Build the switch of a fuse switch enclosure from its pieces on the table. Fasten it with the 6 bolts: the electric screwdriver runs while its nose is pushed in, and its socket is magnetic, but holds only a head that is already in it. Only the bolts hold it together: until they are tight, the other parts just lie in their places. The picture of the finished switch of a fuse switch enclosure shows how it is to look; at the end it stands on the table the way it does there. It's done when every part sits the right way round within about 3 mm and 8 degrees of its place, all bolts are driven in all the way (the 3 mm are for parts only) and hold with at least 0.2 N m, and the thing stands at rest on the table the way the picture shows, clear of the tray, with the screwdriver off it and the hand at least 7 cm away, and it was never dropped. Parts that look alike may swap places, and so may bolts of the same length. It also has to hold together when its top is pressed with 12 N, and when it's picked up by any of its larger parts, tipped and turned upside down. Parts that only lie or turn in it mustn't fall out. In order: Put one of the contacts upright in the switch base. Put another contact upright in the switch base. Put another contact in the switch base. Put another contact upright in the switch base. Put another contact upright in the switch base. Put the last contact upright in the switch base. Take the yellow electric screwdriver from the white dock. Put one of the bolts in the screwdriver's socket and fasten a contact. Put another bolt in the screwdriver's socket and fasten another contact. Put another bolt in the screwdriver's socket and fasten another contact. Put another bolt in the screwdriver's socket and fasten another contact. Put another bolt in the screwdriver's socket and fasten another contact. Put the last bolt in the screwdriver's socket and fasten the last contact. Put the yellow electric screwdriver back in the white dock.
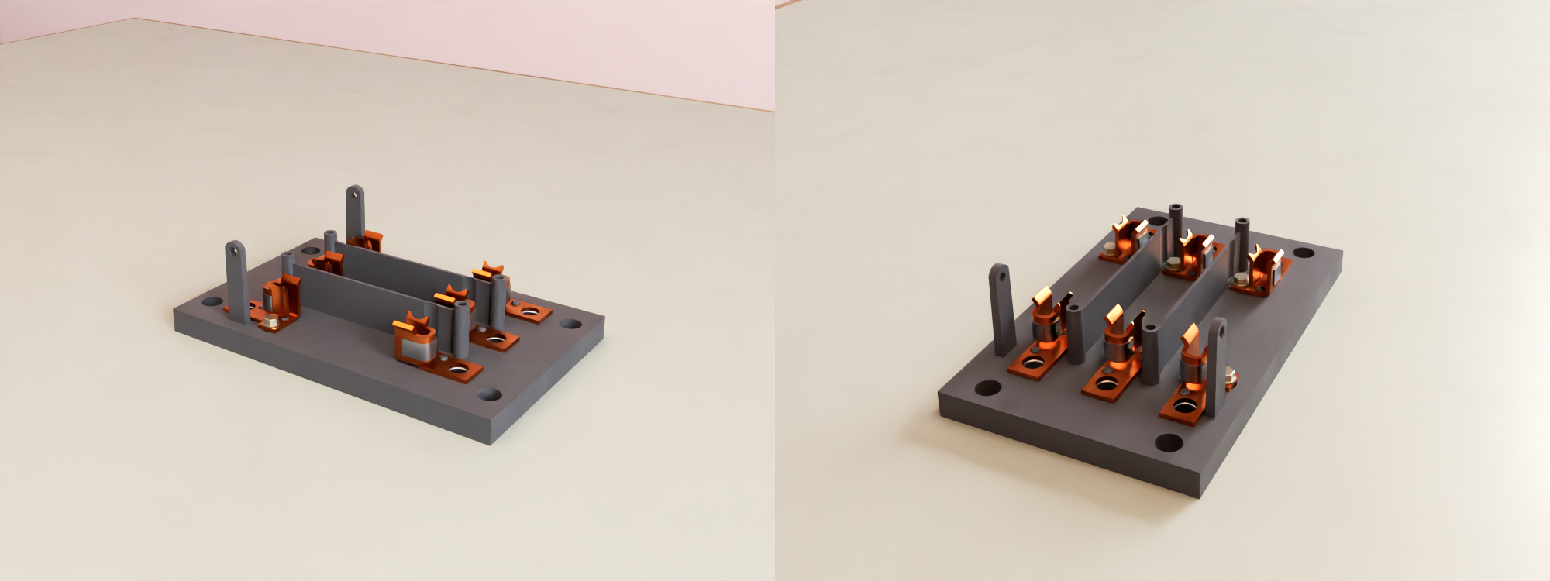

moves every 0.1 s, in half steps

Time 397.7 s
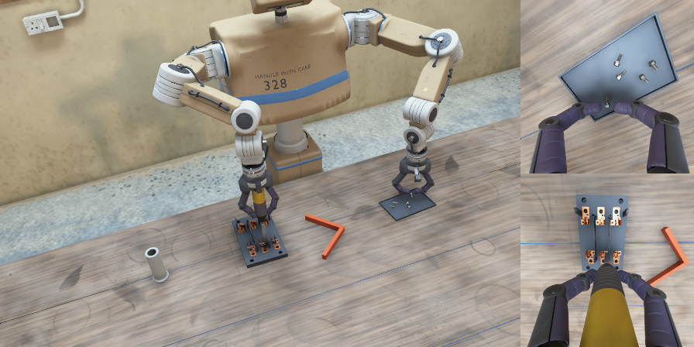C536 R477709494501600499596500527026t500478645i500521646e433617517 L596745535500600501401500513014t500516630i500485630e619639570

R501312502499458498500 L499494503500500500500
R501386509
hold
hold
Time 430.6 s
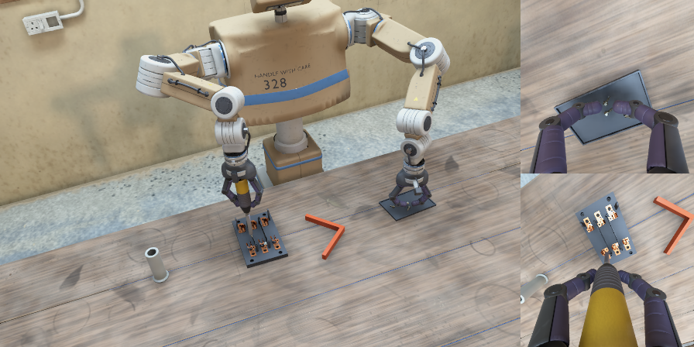C536 R467700492501600499597499476026t500479646i500521646e423611520 L590745521499600501400499502014t500515630i500485631e607641562

R501506502
R499516503
R499520503
R499520503
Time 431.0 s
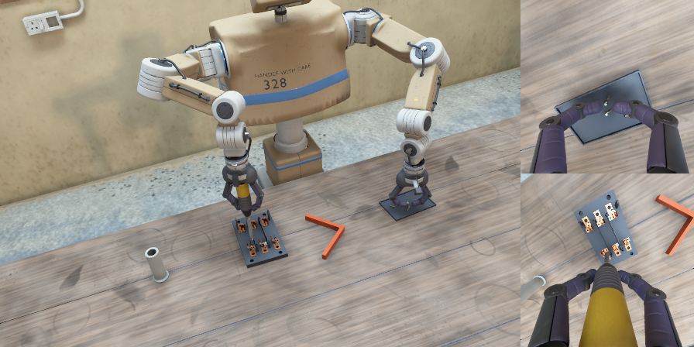C536 R467704492501600499597499476026t500479646i500521646e423614519 L590745521499600501400499502014t500515630i500485631e607641562

R499516503
R501512504
R501506504
hold
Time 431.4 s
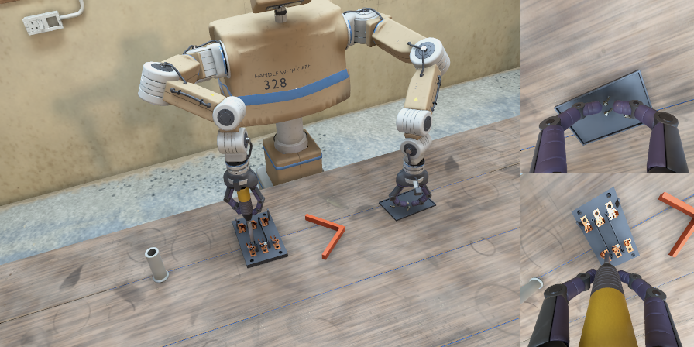C536 R467708492501600499597499476026t500479646i500521646e423616518 L590745521499600501400499502014t500515630i500485631e607641562

hold
hold
hold
hold
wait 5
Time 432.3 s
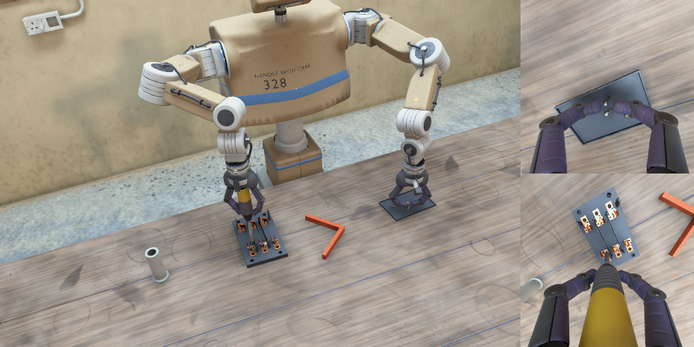C536 R467708492501600499597499476026t500479646i500521646e423616518 L590745521499600501400499502014t500515630i500485631e607641562

hold
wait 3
R502500503
R502504503
R501506502
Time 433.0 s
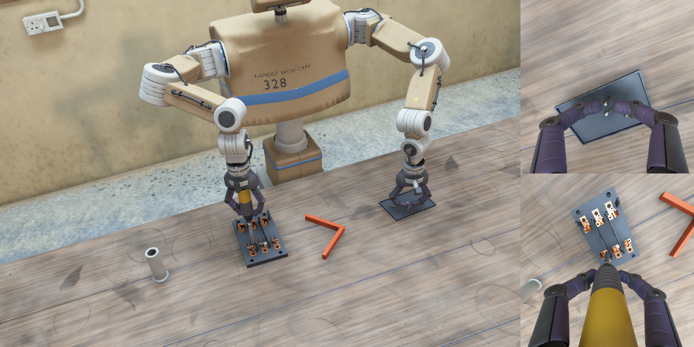C536 R467709492501600499597499476026t500479646i500521646e424616518 L590745521499600501400499502014t500515630i500485631e607641562

R499506503498500501500
R499506503
R501504504
R499502503
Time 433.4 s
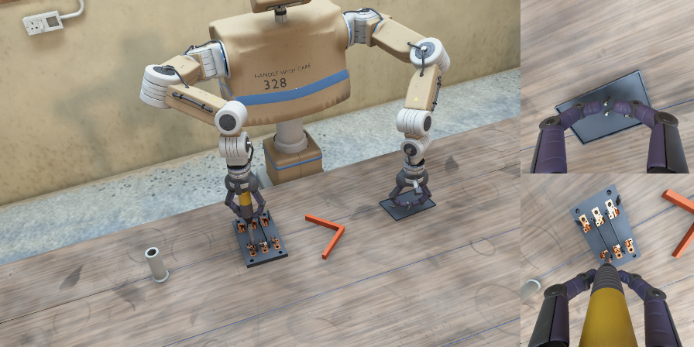C536 R467711492500600498597499476026t500479646i500521646e424618518 L590745521499600501400499502014t500515630i500485631e607641562

R501502502
R501500502
hold
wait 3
R499496503
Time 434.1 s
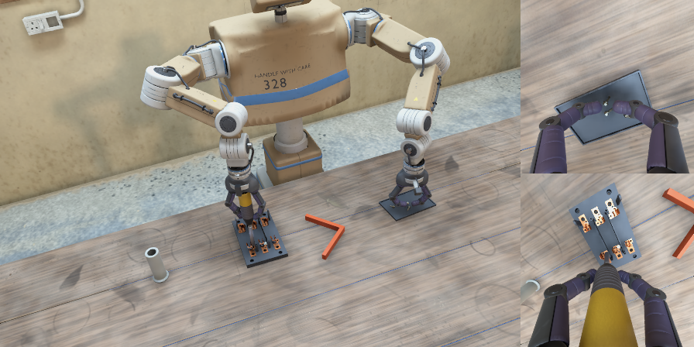C536 R467712492500600498597500476026t500479646i500521646e424618517 L590745521499600501400499502014t500515630i500485631e607641562

R499500503
R499506503
R499506503
R498506504
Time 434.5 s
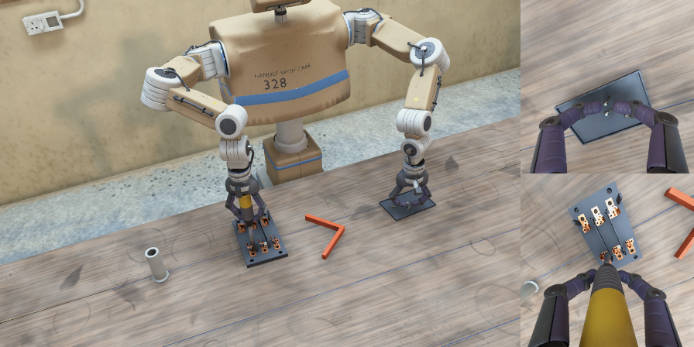C536 R467713492500600498597499476026t500479646i500521646e424619517 L590745521499600501400499502014t500515630i500485631e607641562

R498506504
R499508503
R499506503i500468485
R499504503
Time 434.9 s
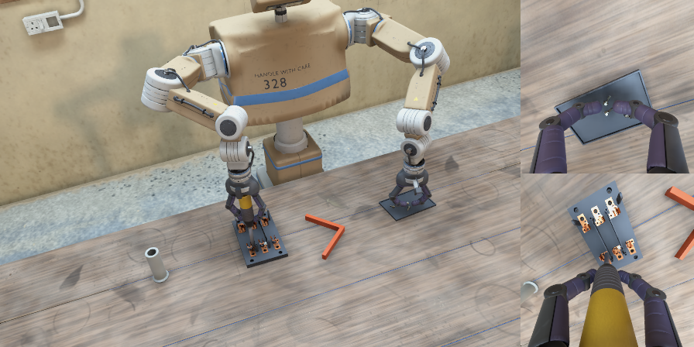C536 R467714492500600498597499476026t500479646i500521646e424620517 L590745521499600501400499502014t500515630i500485631e606641562

hold
R498504504
R499504503
R499504503
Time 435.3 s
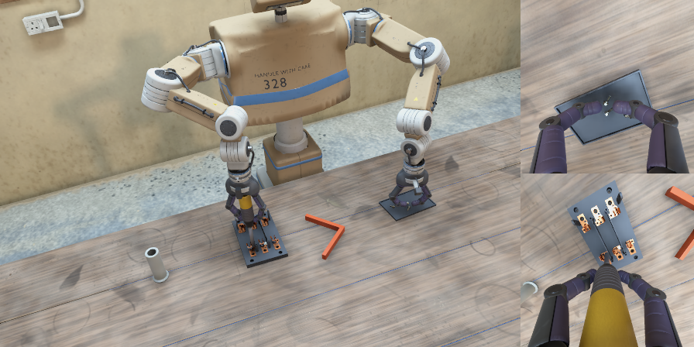C536 R467714492500600498597499476026t500479646i500521646e424620517 L590745521499600501400499502014t500515630i500485631e606641562

R499504503
Rt500522490
R499506503
hold
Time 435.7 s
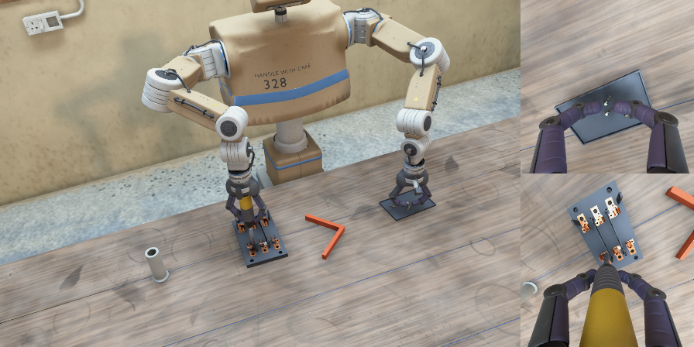C536 R467715492500600498597500476026t500479645i500521646e425620517 L590745521499600501400499502014t500515630i500485631e606641562

hold
R498504504t500522491
hold
R499506503
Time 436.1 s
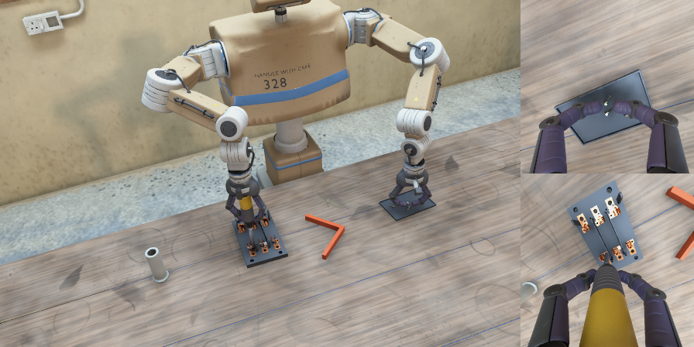C536 R467715492500600498597499476026t500479645i500521646e424620517 L590745521499600501400499502014t500515630i500485631e606641562

R499506503
hold
hold
R499506503 L499498503
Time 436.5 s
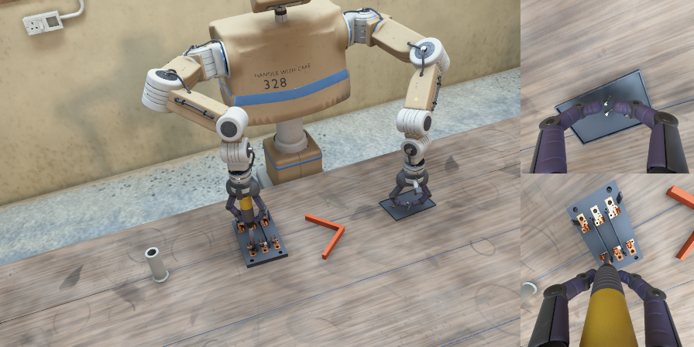C536 R467715492500600498597500476026t500479645i500521646e425620517 L590745521499600501400499502014t500515630i500485631e606641562

Re509502499
R499506503
hold
hold
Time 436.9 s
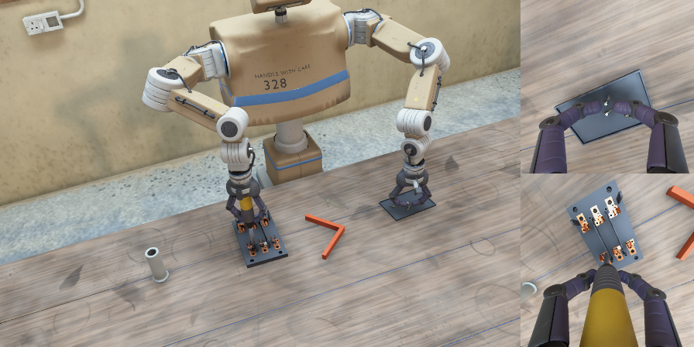C536 R467715492500600498597500476026t500479645i500521646e425620517 L590745521499600501400499502014t500515630i500485631e607641562

hold
R499506503
hold
hold
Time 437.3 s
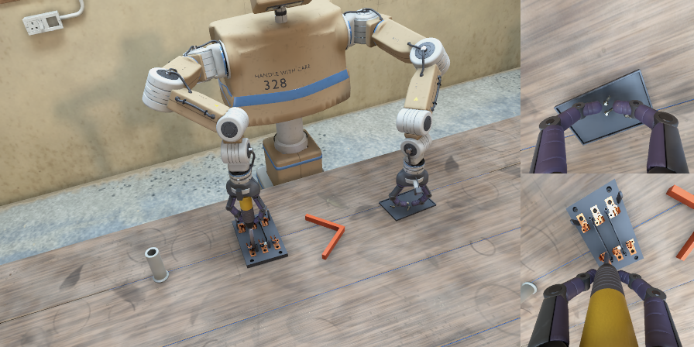C536 R467715492500600498597500476026t500479645i500521646e425620517 L590745521499600501400499502014t500515630i500485631e607641562

hold
R498506504
hold
R499508503
